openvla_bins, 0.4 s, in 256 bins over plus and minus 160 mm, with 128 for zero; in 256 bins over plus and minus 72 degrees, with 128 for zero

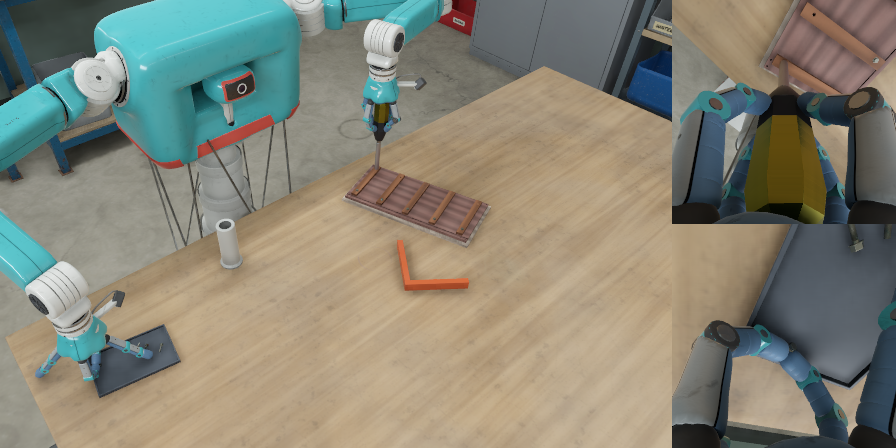R -437 261 1045, 1 74 68, 21 66 -72, 0, tips 0 -5 112, 94 0 111, 0 6 111, -95 0 110. L 104 -237 1362, 0 74 67, 72 47 -52, 26, tips 0 21 120, 21 0 121, 0 -18 120, -19 0 120. Base. Camera 903, 0 -73 -68

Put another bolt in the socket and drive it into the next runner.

128 126 126 128 128 128 0 128 129 127 123 128 133 128 126 127 134 128 133 128 128 128 128 128 128 23 128 128 128 128 128 128 128 128 128 128 128 128 128 128 128
